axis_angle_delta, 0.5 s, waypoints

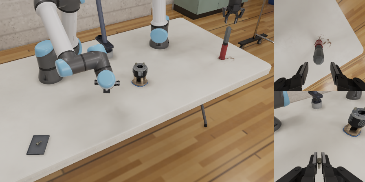R 483 -234 144, -69 34 -64, 49 87 -7, 9. L 454 685 282, 1 0 -100, 61 80 1, 50. Camera 1531 -727 985, -66 43 -61, 54 84 1

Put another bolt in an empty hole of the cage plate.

right position: -5.0 18.2 3.3; rotation: 0.53 0.82 0.22 24.5; gripper: 0.0
left position: 0.0 0.0 0.0; rotation: -0.49 -0.85 -0.20 0.1
